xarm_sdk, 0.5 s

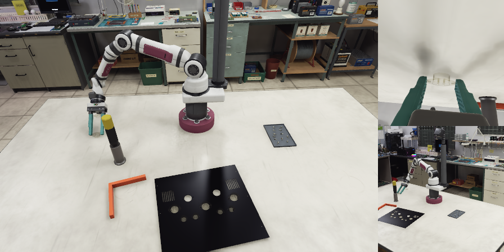R 73 -462 18, 76 1 -64, -1 100 0, 41. Camera 883 -28 675, -78 -1 -62, 2 100 -3
arm.set_servo_cartesian([73.5, -462.1, 17.5, 179.9, 49.9, -179.6])
arm.set_gripper_position(435)

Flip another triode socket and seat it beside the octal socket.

arm.set_servo_cartesian([75.2, -462.2, 46.1, 177.8, 46.3, -179.5])
arm.set_gripper_position(12)
